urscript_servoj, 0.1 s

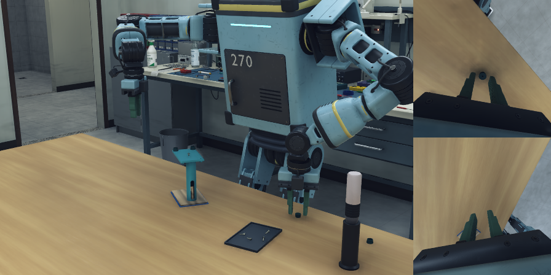R joints 100 62 -101 122 84 -81 -60, 366 -286 231, 0 0 -100, -87 -50 0, 24. L joints 70 66 -110 121 -129 59 -82, 261 323 23, 0 0 -100, -51 86 0, 30. Torso joints 512. Base. Camera 1469 1200 650, -67 -69 -27, -72 70 -1
servoj([1.7417, 1.0905, -1.7709, 2.1337, 1.4718, -1.4114, -1.0471]) # right
rq_move(198) # right
servoj([1.2146, 1.1593, -1.9217, 2.1043, -2.2478, 1.0244, -1.4351]) # left
rq_move(185) # left
set_torso([0.512])
set_base([0.000, 0.000, 0.0000])

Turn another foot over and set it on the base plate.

servoj([1.2027, 1.1512, -1.9240, 2.0902, -2.2566, 1.0132, -1.4329]) # left
rq_move(191) # left
